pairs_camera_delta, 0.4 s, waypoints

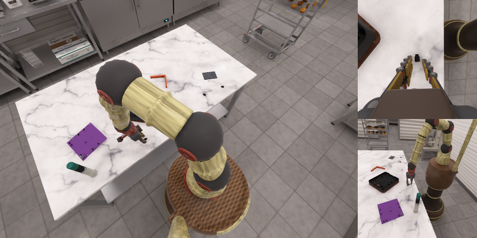R -237 132 1002, 14 38 91, 59 71 -39, 30. Base. Camera 976, 0 -48 -88

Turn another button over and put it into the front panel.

position x=-1 y=+6 z=+9 rotation rx=+0.4 ry=+0.0 rz=+0.2 grip=-21 | base forward=+0 left=+0 turn_left=+0.0
